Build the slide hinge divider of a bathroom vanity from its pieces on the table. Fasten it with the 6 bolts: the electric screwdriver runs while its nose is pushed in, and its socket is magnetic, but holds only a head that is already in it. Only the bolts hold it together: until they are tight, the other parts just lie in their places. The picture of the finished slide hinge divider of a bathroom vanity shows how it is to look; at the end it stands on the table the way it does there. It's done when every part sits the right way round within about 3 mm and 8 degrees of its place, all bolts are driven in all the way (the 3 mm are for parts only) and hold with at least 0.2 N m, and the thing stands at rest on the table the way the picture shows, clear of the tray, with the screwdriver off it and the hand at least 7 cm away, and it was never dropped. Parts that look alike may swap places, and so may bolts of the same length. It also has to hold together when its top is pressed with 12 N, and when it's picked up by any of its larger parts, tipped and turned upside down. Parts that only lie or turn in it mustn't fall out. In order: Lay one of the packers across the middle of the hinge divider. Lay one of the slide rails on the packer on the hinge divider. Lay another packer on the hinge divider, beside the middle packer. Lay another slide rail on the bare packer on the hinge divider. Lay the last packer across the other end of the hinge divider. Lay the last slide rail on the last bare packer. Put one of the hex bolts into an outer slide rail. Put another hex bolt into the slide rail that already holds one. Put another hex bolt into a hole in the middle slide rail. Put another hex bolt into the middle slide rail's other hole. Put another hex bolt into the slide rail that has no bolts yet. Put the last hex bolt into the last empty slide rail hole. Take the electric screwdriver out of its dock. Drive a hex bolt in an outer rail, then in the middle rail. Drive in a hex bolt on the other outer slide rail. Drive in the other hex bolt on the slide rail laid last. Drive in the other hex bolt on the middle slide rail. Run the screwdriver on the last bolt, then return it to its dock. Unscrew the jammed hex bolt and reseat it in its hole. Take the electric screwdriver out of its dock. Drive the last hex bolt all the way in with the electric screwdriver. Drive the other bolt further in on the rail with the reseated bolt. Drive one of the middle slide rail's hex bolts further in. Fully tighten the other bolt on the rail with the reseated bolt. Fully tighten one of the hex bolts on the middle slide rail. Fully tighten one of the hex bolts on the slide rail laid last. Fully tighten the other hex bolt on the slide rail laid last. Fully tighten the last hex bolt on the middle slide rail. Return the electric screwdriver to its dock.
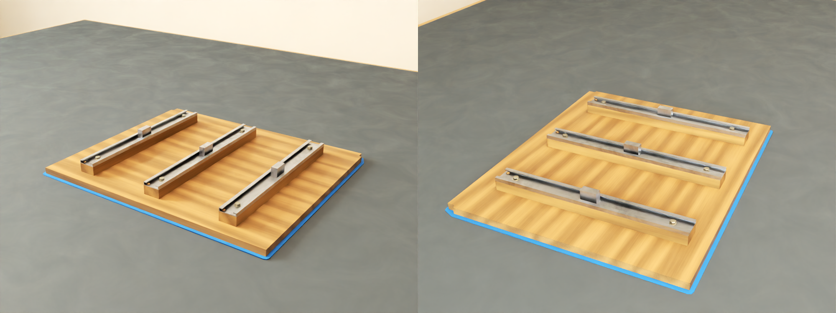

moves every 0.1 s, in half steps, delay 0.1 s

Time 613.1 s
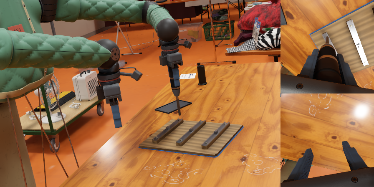C517 R466614552500600499513499401060e381520466 L518619647502600501529501404035e502555773

hold
hold
hold
hold
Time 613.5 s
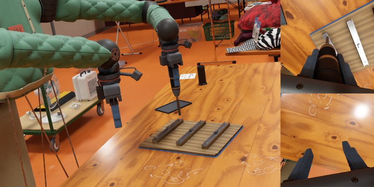C517 R466614552500600499513499401060e381520466 L518619647502600501529501404035e502555773

hold
hold
hold
hold
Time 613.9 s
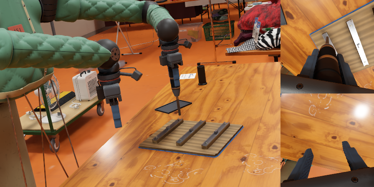C517 R466614552500600499513499401060e381520466 L518619647502600501529501404035e502555773

hold
hold
hold
hold
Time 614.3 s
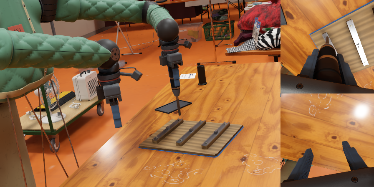C517 R466614552500600499513499401060e381520466 L518619647502600501529501404035e502555773

hold
hold
hold
hold
